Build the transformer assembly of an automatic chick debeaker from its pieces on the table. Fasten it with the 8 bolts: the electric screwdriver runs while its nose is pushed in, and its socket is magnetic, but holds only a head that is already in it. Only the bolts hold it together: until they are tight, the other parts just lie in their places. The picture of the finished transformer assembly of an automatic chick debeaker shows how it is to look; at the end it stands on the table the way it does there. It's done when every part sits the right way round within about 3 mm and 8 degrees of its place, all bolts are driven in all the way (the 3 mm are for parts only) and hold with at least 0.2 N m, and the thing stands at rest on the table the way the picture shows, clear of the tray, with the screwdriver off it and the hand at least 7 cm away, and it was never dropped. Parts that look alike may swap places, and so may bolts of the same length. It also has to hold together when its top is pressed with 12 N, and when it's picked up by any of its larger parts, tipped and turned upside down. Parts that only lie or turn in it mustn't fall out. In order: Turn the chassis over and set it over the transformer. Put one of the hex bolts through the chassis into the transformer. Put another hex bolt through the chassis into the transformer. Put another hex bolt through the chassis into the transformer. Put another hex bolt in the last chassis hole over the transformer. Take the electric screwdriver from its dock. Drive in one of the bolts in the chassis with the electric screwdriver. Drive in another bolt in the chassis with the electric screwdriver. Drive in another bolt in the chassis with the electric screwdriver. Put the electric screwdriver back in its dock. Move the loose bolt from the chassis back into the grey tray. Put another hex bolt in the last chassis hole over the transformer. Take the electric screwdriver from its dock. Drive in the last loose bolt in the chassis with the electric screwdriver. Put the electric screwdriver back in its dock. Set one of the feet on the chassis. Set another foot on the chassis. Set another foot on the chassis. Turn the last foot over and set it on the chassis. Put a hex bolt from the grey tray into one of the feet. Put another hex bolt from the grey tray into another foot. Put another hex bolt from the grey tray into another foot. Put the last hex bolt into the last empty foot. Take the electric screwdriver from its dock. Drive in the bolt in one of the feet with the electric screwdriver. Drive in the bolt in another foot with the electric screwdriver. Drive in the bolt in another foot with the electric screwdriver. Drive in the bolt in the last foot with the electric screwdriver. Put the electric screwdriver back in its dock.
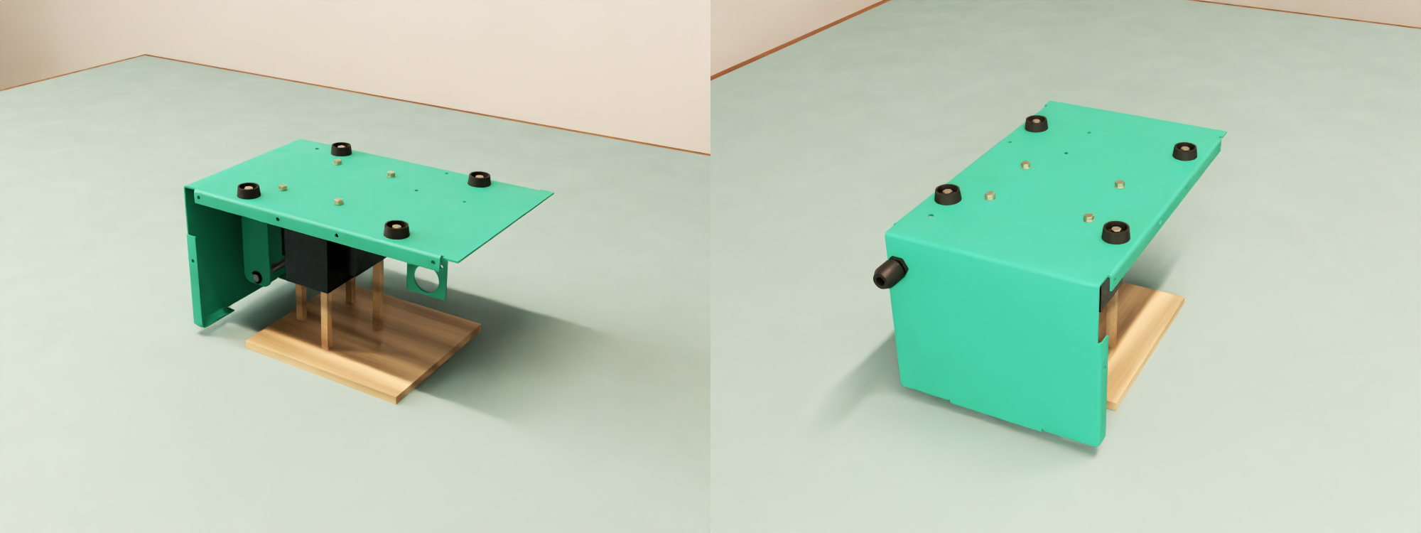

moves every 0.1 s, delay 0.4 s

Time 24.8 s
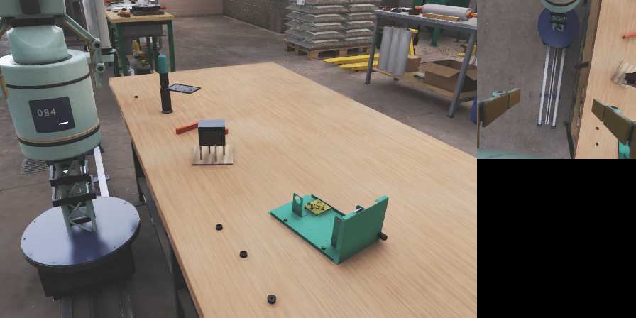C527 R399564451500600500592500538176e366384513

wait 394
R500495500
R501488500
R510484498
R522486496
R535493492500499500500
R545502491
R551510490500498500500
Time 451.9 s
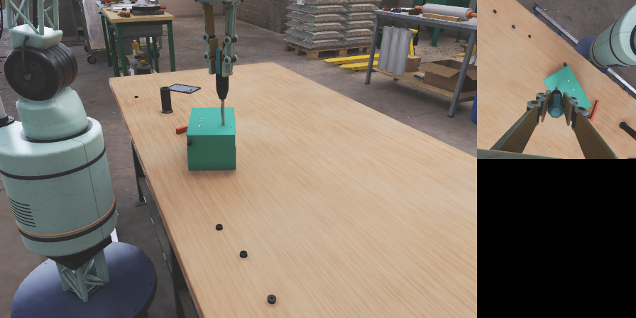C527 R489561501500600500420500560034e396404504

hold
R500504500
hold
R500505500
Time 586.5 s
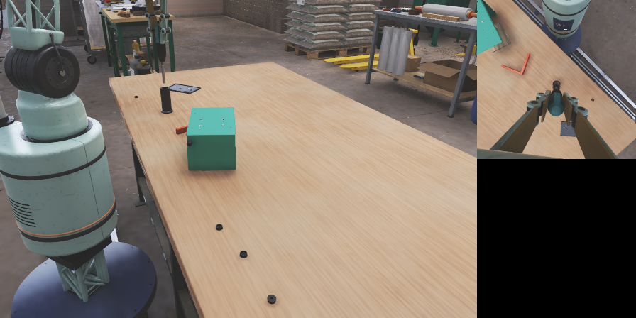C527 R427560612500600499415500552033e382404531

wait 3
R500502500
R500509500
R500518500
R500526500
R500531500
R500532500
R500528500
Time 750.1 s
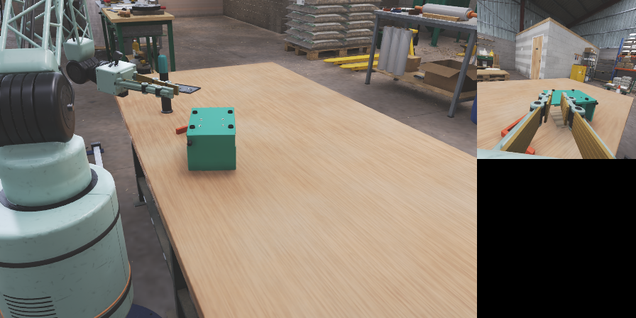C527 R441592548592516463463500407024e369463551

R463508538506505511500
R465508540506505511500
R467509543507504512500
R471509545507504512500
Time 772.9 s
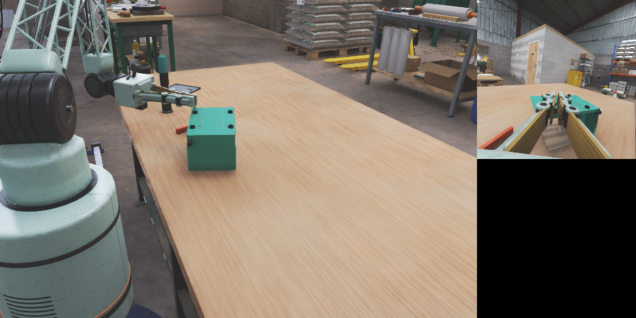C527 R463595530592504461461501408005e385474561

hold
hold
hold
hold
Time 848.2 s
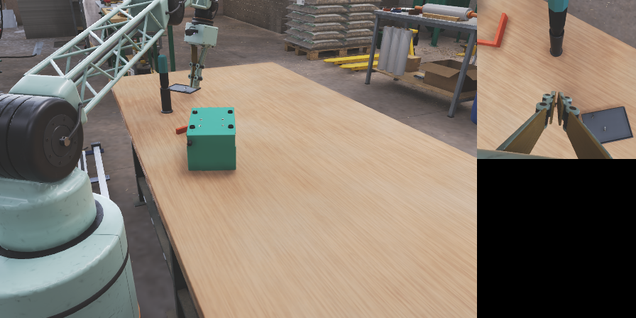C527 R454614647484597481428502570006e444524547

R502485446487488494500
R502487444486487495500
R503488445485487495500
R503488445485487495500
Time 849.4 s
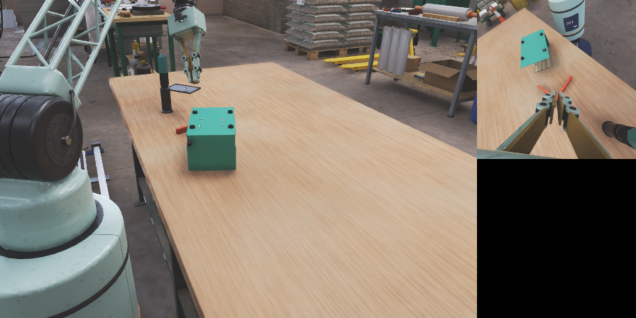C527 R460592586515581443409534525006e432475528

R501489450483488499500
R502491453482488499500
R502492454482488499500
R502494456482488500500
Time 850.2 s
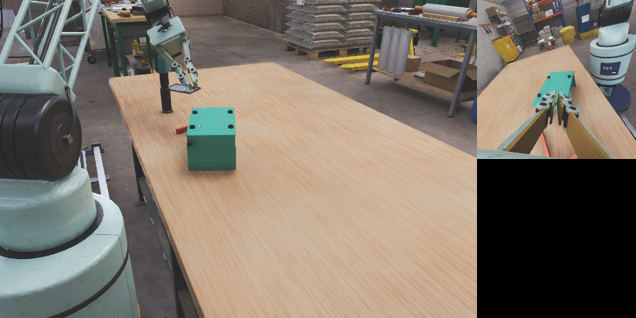C527 R463584543543551425411538474006e420461519

R502501464482492501500
R501504466482492501500
R501508466481493501500
R501514467481494500500
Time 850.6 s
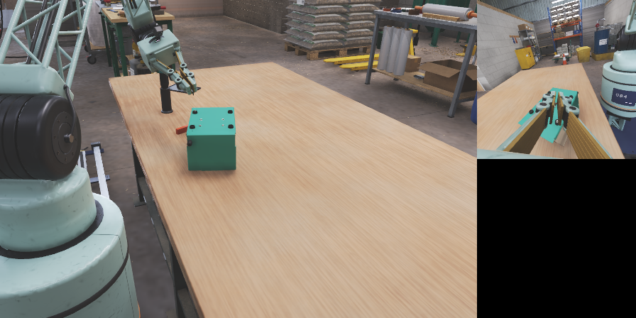C527 R464582524557530424418527450006e414461519

R501520474483496500500
R500523482487499500500
R500523491492500501500
R500518497
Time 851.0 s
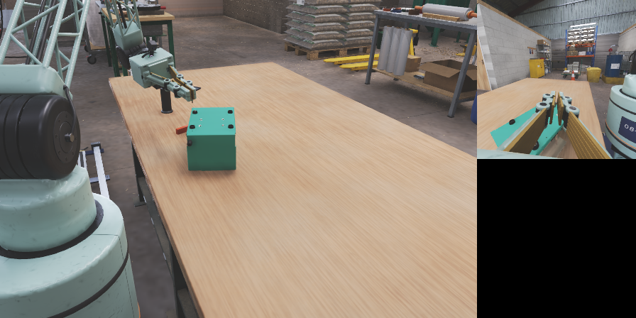C527 R465584509566511425424511435006e409468525

R499510500
R500504500
hold
hold
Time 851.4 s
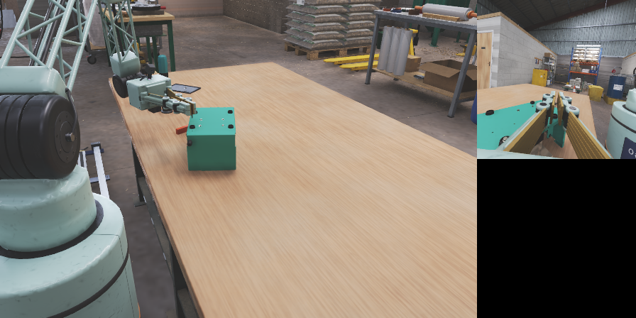C527 R465592502568499427427500432006e408479532

hold
hold
hold
hold
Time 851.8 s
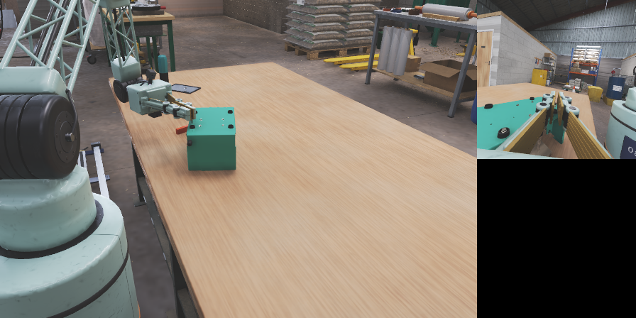C527 R465594502568499426426500432006e408481533

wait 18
R500501500499500500500
R500503500498500500500
R500506500497500500500
R500506500
R500505501
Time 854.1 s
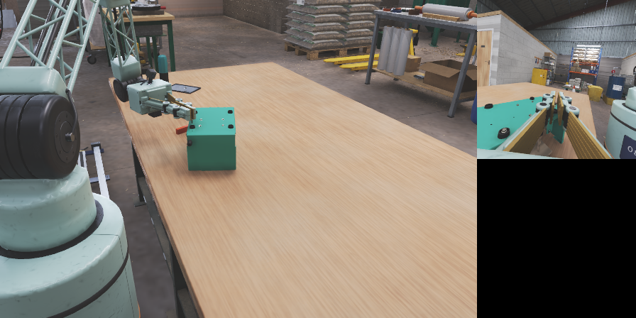C527 R465594502568500426426500432006e408481533

R500503500
hold
hold
hold
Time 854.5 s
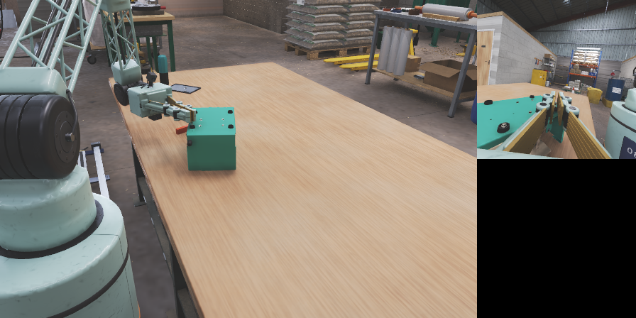C527 R465596502568498426426498432006e408484534

hold
hold
hold
hold
hold
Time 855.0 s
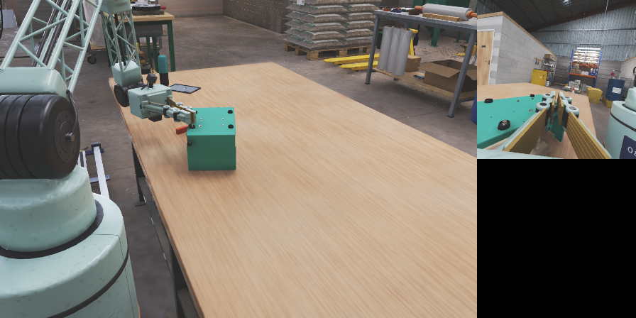C527 R465597502568498426426498432006e408485535

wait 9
R500501500
R500502500
R500502500
R500502500
R500502500
R500503500
hold
R500502500
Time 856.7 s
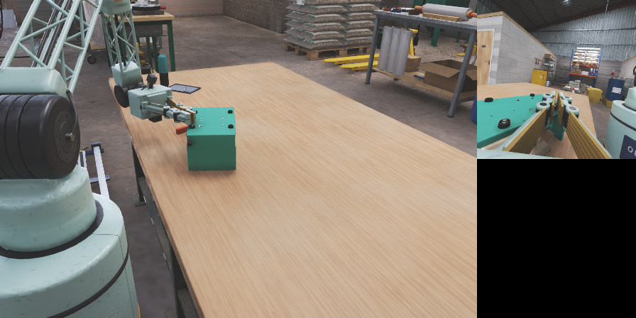C527 R465598502568498426426498432006e408485535

hold
hold
R501501500
hold
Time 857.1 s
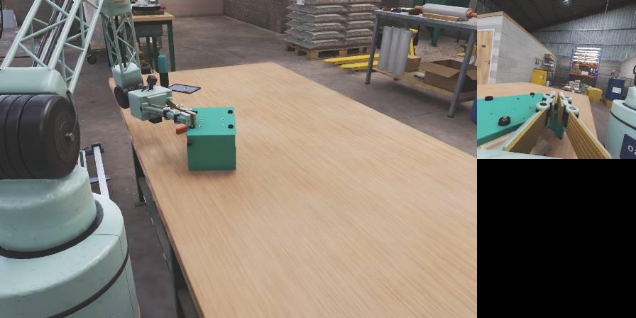C527 R465599502568497426426498432006e408486536

R500500500
hold
hold
hold
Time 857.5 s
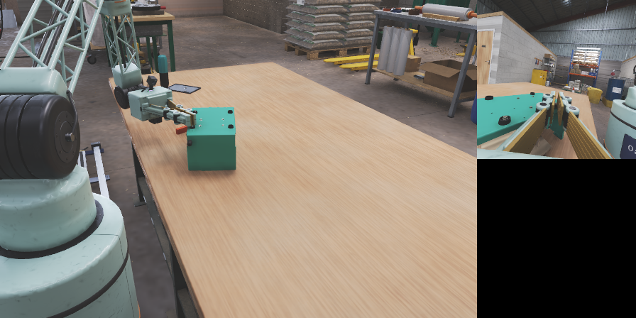C527 R465599502568498426426498432006e408486536

hold
hold
hold
hold
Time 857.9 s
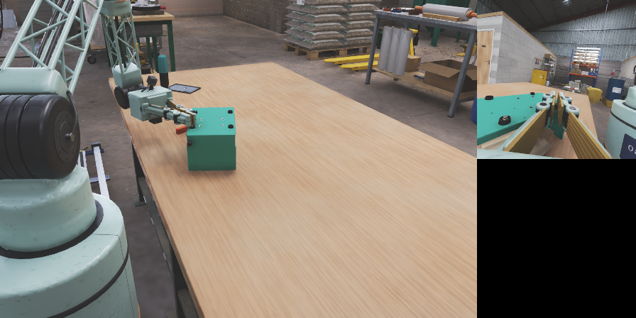C527 R465599502568498426426498432006e408486536

hold
hold
hold
hold
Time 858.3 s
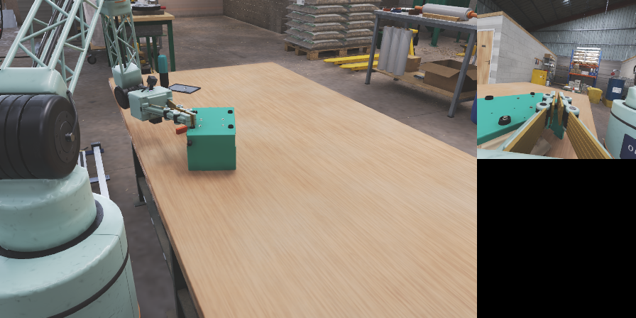C527 R465599502568498426426498432006e408486536

hold
hold
hold
hold
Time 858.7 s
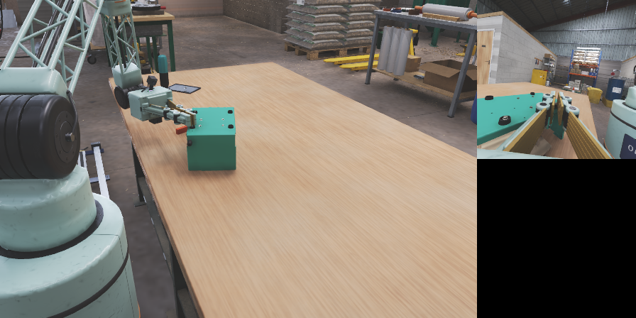C527 R465599502568498426426498432006e408486536

hold
hold
R500500500500500500503
hold
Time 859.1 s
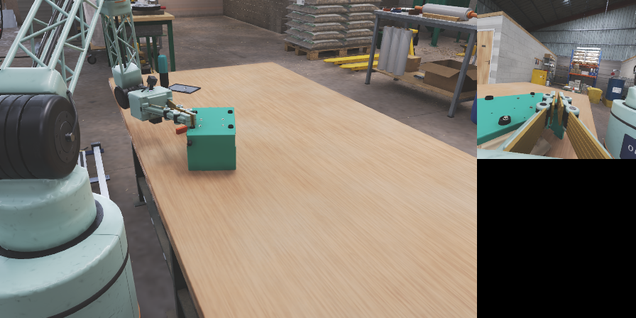C527 R465599502568498426426498432006e408486536

hold
hold
hold
hold
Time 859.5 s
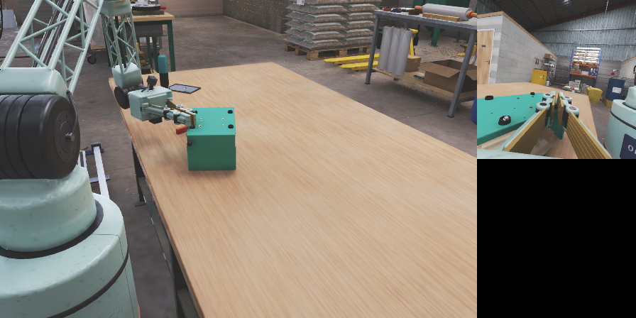C527 R465599502568498426426498432008e408486536

R500500500500500500504
hold
hold
hold
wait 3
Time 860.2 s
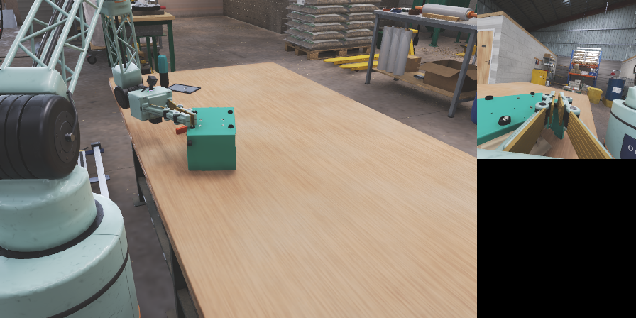C527 R465599502568498426426498432011e408486536

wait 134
R500495500
R500487500
R500476501
R500466501
R500457500
R500452499
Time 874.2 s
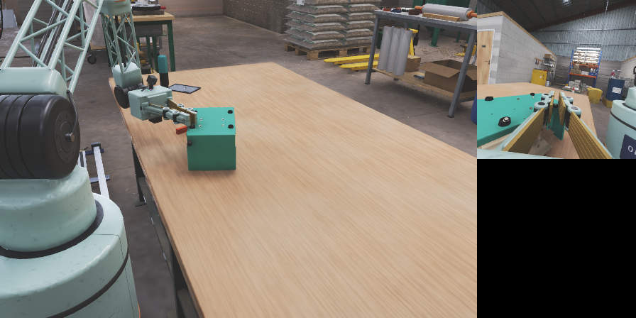C527 R465597502568498426426498432012e408486536

R501450499
R501449499
R501453500
R500458502
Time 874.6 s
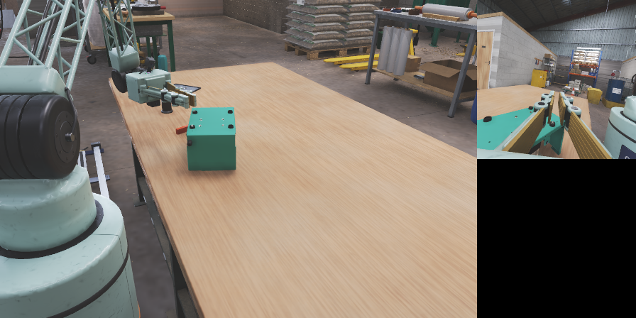C527 R465583502568499426426498432012e408474528

R500467502
R500476501
R500487500
hold
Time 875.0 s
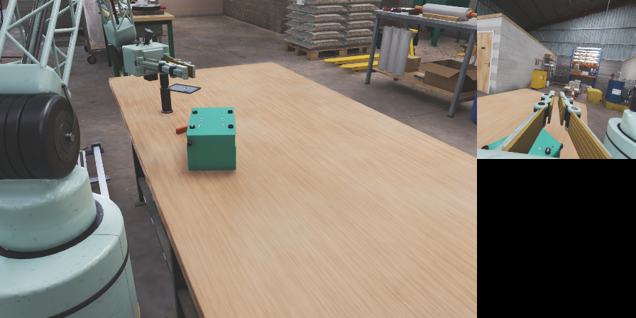C527 R465563502568500426426498432012e409457516

hold
hold
hold
B502501500
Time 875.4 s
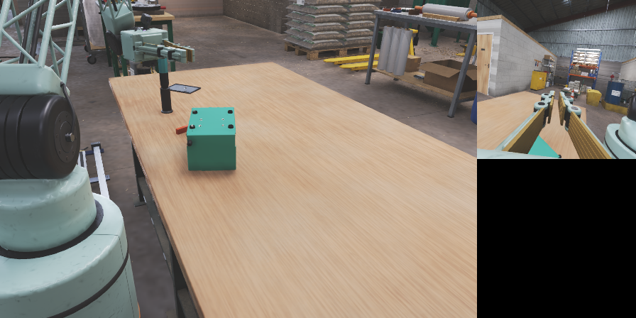C527 R465554502568499426426498432012e409450509

B507503500
B516507500
R500500501 B525512500
B534516500
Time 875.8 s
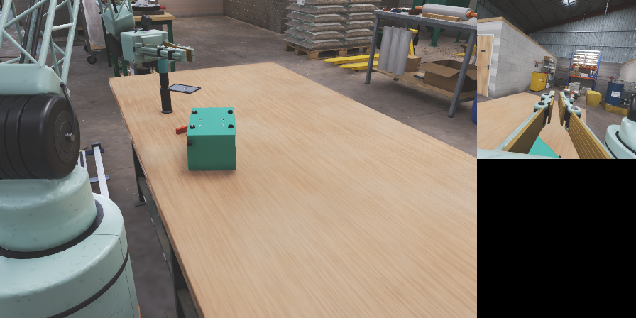C527 R465554502568498426426498432012e409451510

B541519500
B547523500
B553526500
B558527500
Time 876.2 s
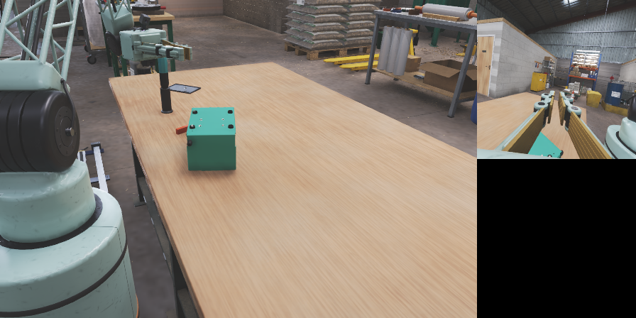C527 R462554510568498426426498432012e407451516

B562529500
B565530500
B566531501
B566531500
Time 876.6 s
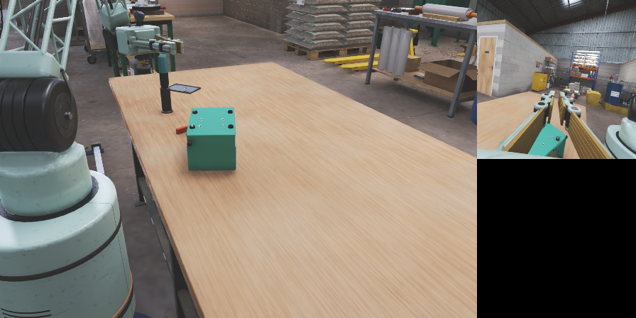C527 R453554530568498426426498432012e398451535

B565531500
B562530500
B559528500
B555525500
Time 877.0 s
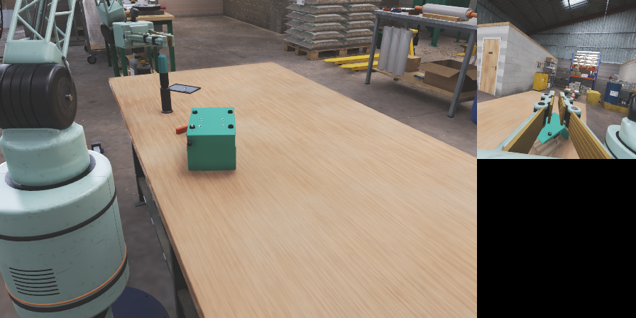C527 R442554558568498426426498432012e387451562

B550523500
B543521501
B536517500
B528513500
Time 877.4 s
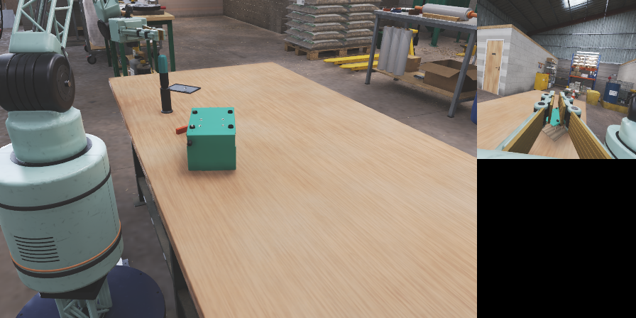C527 R431554584568498426426498432012e376451589

B520509500
B511505500
hold
hold
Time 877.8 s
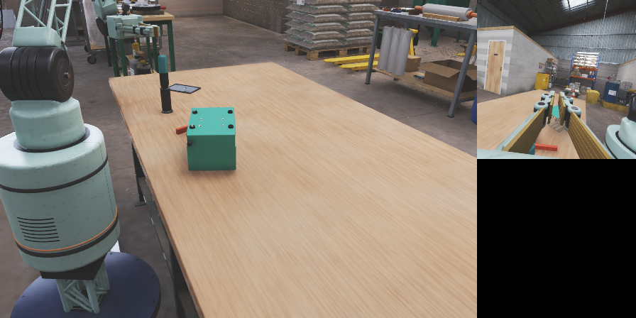C527 R424554602568498426426498432012e368451608

hold
hold
hold
hold
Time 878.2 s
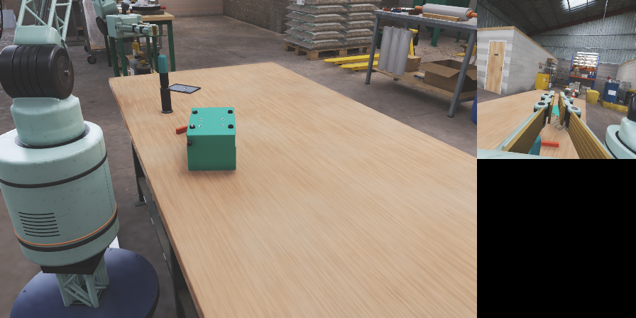C527 R422554605568498426426498432012e366451613

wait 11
R500497500
R500490501
R502487507501499501500
R505492520502497502500
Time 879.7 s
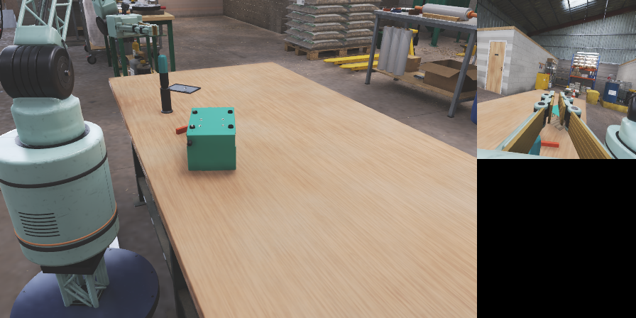C527 R422554606568498426426498432012e366451613

R507502530504494504500
R507513535507490507500
R507519533509487509500
R507522531509485511500
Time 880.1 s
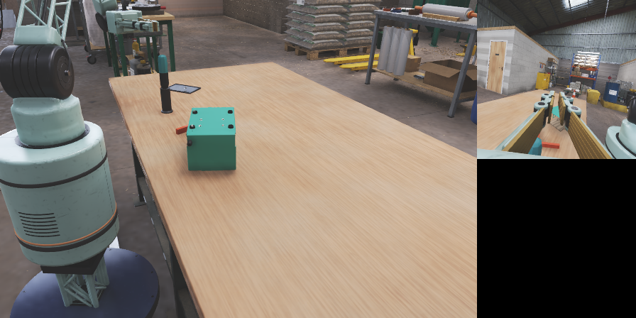C527 R423550609569500427427498431012e366448611

R507523530509485512504
R506523529509484513500
R506524530509484514500
R506524529509484514500
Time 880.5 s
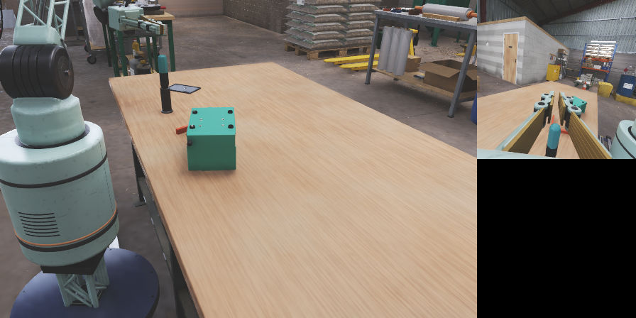C527 R426556621576513436436498423012e364447609

R507524529509485515500
R506523528508485515500
R506523529507485516500
R505524529506484516503
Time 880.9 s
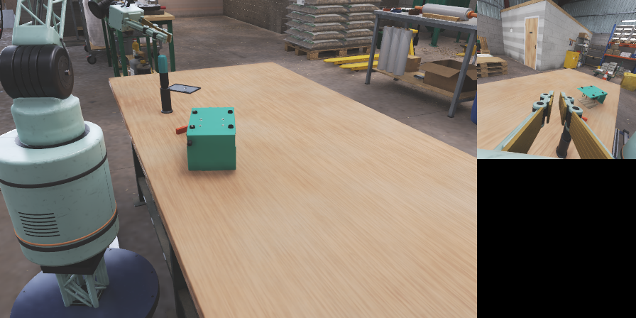C527 R429566635583534457455497411016e362441603

R506524529505484516500
R505524529505485516500
R505523528504485517497
R505523528504485517500
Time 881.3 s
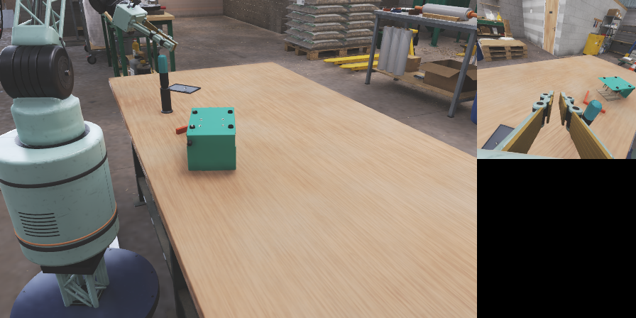C527 R431575645582551473470498405016e364437598

R506523528503484517500
R505524528502484517500
R505523528501485517500
R505523528501485516500
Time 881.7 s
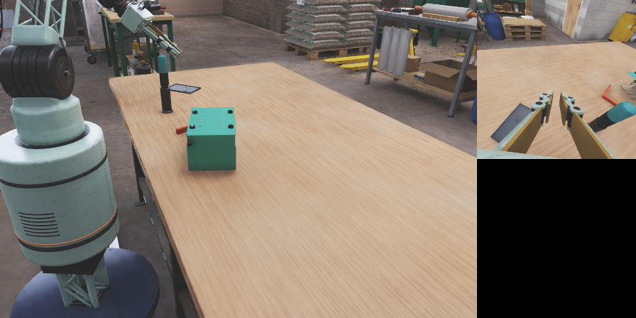C527 R434584657573567490490497401019e369434594

R506523528501485516500
R505523525500486515504
R505521523499488514500
R504520521499489513500
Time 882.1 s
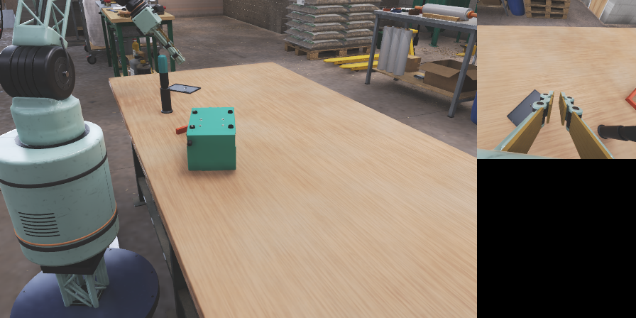C527 R436595670556583504512497401016e380434593

R504519519499489512500
R504519517499489511497
R504520517498490510500
R504523518498490510500
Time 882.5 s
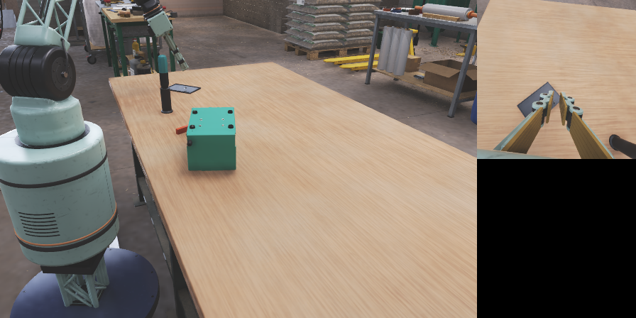C527 R438604680538592509529497404020e390437596

R503527518498491509500
R503529516499494507500
R502527511500497504500
R502522505500498502500
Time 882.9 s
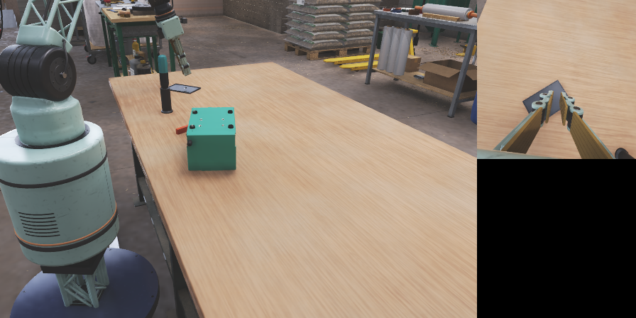C527 R440611686526596509541498409016e396442600

R500513501501499501500
R500506500
hold
R500500500
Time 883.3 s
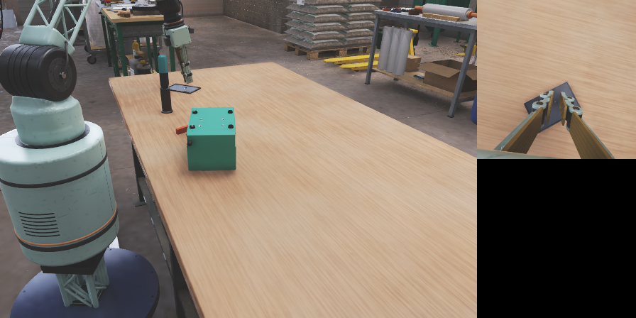C527 R441623692517598508548499413017e403453610

hold
hold
hold
hold
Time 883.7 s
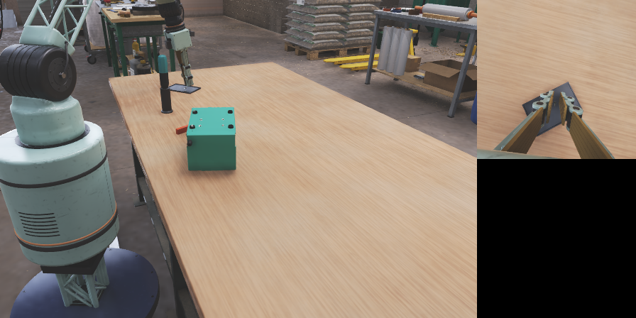C527 R441624692516598509549500413017e404453610

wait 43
R500501500500500500497
R499502501
R499503501499500500494
R499503501
R500503500
R500504500
R500505500
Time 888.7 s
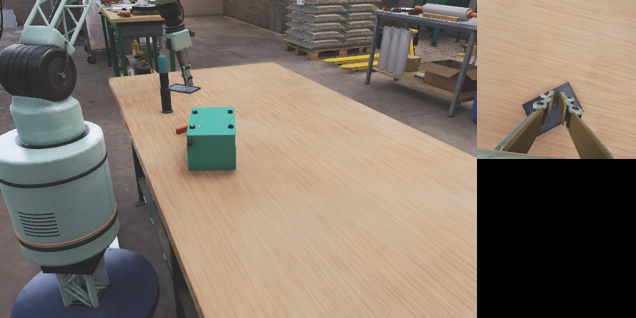C527 R441625692516598509549500413014e404453610

R500505500
R500503500
R500503500
R500503500
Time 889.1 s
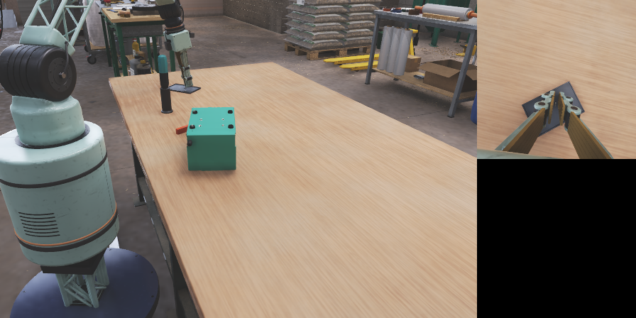C527 R440626693516598508549499413011e404454611

R500500500
hold
hold
hold
